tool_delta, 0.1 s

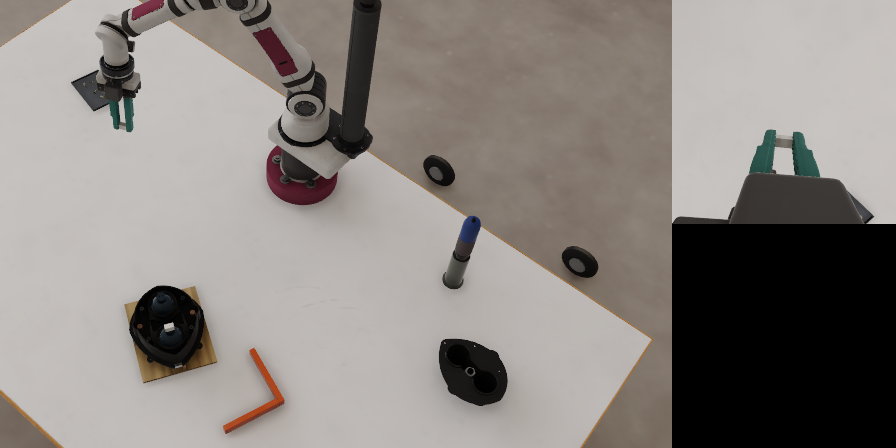R -370 1465 1229, -4 99 -15, -98 -1 22, 17. Camera 1655, 5 83 56, 100 -6 0

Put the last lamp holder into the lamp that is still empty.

R555481504502502492483
